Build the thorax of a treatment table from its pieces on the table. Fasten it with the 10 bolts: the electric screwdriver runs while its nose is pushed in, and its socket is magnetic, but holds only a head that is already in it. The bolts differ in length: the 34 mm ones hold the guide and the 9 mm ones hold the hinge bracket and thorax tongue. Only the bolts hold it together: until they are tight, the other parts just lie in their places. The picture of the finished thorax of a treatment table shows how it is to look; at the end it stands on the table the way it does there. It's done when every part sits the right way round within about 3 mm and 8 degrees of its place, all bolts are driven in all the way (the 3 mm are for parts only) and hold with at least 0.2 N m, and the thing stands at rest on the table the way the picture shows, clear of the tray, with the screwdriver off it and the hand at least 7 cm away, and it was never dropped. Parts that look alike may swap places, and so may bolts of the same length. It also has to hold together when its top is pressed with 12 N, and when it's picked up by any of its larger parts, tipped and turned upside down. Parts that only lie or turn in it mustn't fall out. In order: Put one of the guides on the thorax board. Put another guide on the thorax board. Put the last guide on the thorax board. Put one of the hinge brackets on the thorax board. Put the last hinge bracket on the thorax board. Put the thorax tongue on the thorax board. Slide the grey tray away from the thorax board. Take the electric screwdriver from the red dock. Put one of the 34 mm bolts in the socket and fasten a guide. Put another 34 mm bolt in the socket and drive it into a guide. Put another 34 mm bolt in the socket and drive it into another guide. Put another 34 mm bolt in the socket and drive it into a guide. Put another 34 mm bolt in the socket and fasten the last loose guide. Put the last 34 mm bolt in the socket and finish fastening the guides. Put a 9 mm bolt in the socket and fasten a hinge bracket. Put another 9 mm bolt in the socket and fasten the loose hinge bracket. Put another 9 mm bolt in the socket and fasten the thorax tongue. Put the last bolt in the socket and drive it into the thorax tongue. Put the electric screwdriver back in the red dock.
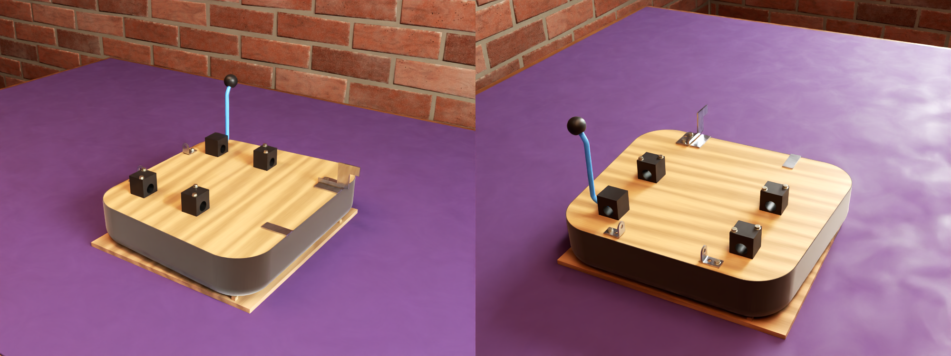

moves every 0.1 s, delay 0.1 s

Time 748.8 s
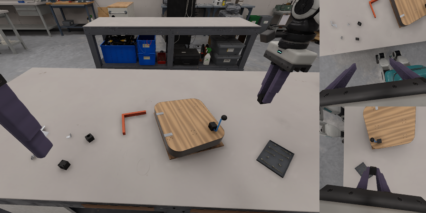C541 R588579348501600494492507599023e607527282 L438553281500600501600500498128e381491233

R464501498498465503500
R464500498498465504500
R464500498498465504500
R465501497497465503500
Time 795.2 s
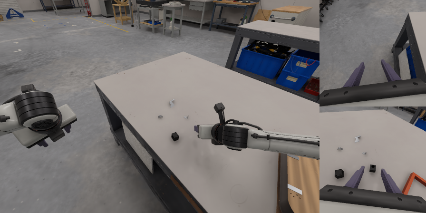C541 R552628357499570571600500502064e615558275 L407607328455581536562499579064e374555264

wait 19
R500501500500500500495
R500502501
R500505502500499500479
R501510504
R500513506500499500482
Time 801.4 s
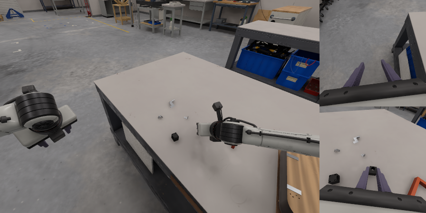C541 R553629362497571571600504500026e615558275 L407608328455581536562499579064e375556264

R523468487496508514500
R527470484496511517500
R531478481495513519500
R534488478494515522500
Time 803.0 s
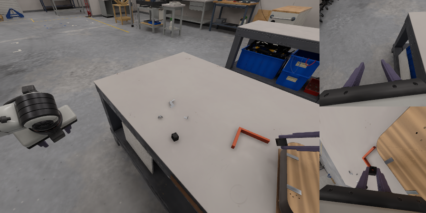C541 R618614325457576549490550414026e639541221 L407608328455581536562499579064e374556264

R539499476483517520500
R540498477483517519500
R539498478483516518500
R535499480484514516500
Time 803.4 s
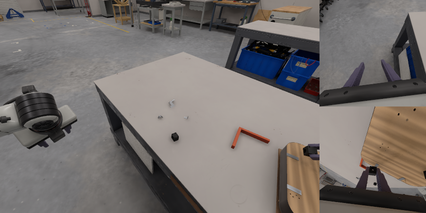C541 R636613314446573543456519412026e638542223 L407608328455581536562499579064e374556264

R526503485488511512500
R517509491492507507500
R509511496495503503500
R504508499
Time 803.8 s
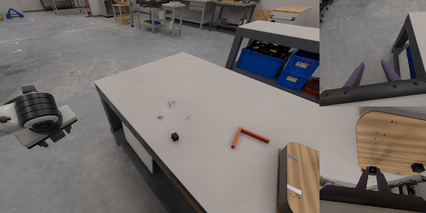C541 R644615310441571539445501416026e638545229 L407608328455581536562499579064e374556264

R501504500
hold
hold
hold
hold
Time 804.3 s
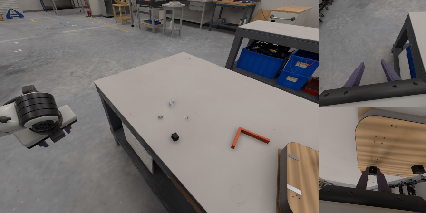C541 R645616310441571539445501416026e638545229 L407608328455581536562499579064e374556264

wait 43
R501500499
R503500498
R506502496
R508504494
R509506494
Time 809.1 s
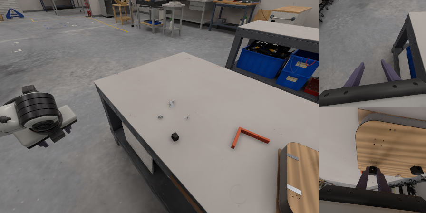C541 R647617308441571539445501416026e638546230 L407608328455581536562499579064e374556264

R508507495
R505507497499500500500
R503506498
R501505499
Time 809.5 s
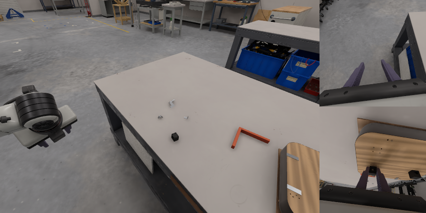C541 R650620306441571538445500416026e637548232 L407608328455581536562499579064e374556264

R501504500
R500503501
R500502501
R500503501
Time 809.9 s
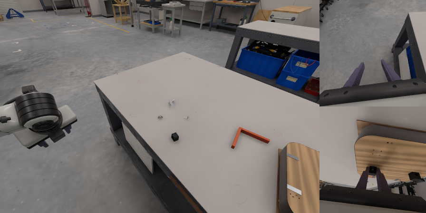C541 R650621306441571538445500416026e637548233 L407608328455581536562499579064e375556264

hold
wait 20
R499502501500500500515
R499502501500500500511
hold
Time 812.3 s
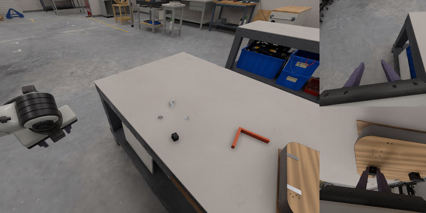C541 R650621306441571538445500416026e637549234 L407608328455581536562499579064e375556264

hold
R501500500
R501499499
R502498499
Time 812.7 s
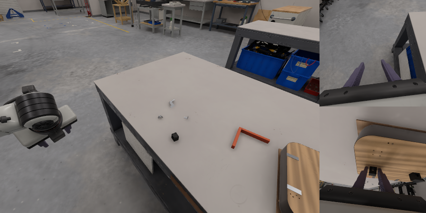C541 R650622307441571538445500416037e637549234 L407607328455581536562499579064e375556264

R504495498
R505493496
R507491495
R508489495500500500519
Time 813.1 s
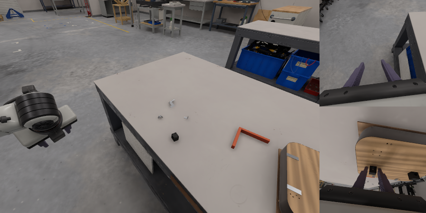C541 R652620305441571538445500416037e637548233 L407607328455581536562499579064e374556264

R507490496
R505492496
R503494498
R502497499
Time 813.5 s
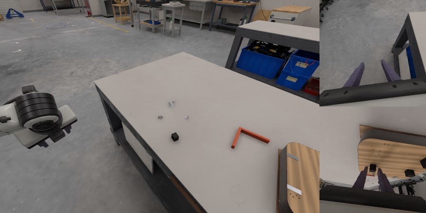C541 R654615303441571538445500416055e637547233 L407608328455581536562499579064e374556264

R501499500
hold
hold
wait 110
R500498500 L503501501500499499500
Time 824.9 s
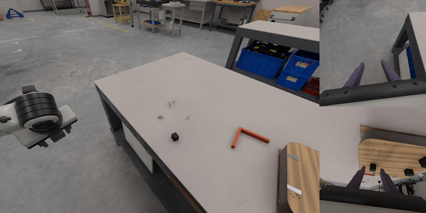C541 R655615303441571538445500416056e637547233 L407608328455581536562499579064e374556264

R499494500 L509502502501498496500
R497487501501500499500 L518504503502497492500
R493481503502498497500 L527507504503495488500
R488480506504496494500 L534509506503493485500
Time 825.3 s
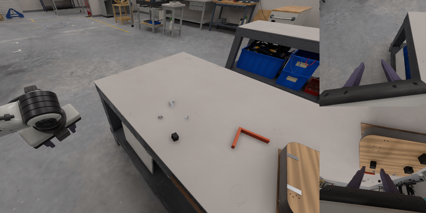C541 R653610304442572539446502416056e638544229 L415609329462585536557490582064e376558266

R482483510506495490500 L538509508503492484500
R477486513508493488500 L539509508502492484500
R474488514508492487500 L539510507502492483500
R474489515508492487500 L538511506502492483500e508509506
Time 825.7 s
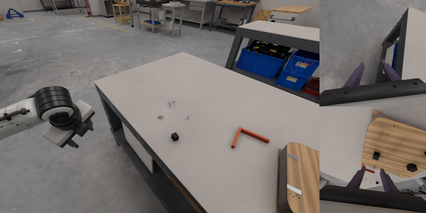C541 R644603309452577541457520412056e638539218 L432614333480591536541475588064e382563271

R474488514508491487500 L538509506501492483500
R474488514507491487500 L538510507500491483500
R473488514507491487500 L540511508500491483500
R473488513506491486500 L539510509500492483500
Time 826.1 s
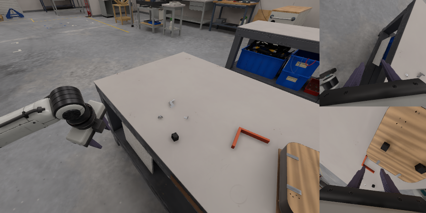C541 R632598315463581544475537411056e638537213 L450619336499594535521466592064e387569274

R474488513506491486500 L538510509500492483500
R473489513506491486500 L538509508499491483500e511513503
R472490513505491486500 L538508507498491483500
R473490514504491486500 L538508506498492483500
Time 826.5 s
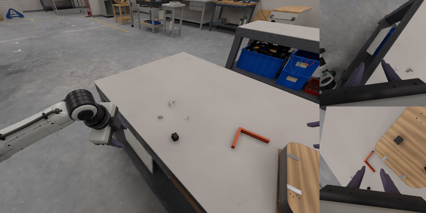C541 R620593321475585547498548412056e638537215 L467623340519592534499466594064e393575276

R474490514504491486500 L537509507497492484500
R473489514504490486500 L537508508497492484500
R473488514503490486500 L538507507497492483500
R473488515503491486500 L537507507496492483500e514514500
